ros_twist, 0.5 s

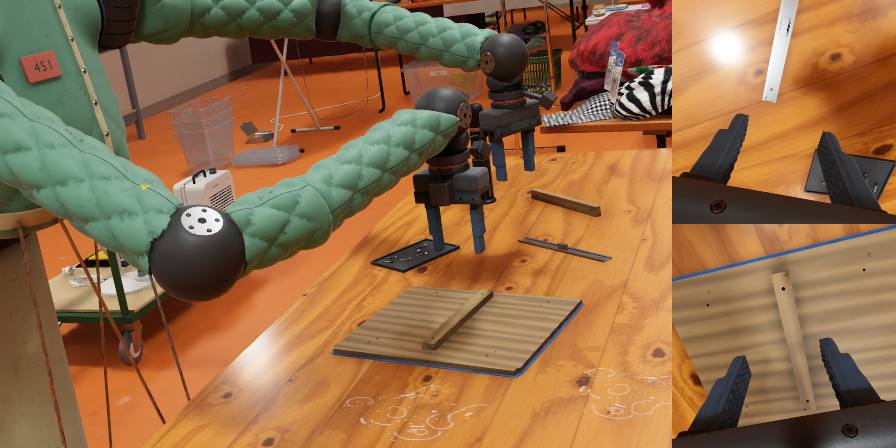R 721 165 122, 0 0 -100, 99 -16 0, 60. L 741 493 150, 0 1 -100, -55 -84 0, 60. Camera 1191 -1273 635, -41 87 -29, 91 38 -15

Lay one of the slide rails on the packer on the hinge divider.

right_twist: {linear: {x: -0.067, y: -0.213, z: 0.010}, angular: {x: 0.02, y: 0.00, z: 0.28}}
right_gripper: {position: 0.060}
left_twist: {linear: {x: 0.017, y: 0.012, z: 0.002}, angular: {x: 0.00, y: 0.00, z: 0.00}}
left_gripper: {position: 0.060}
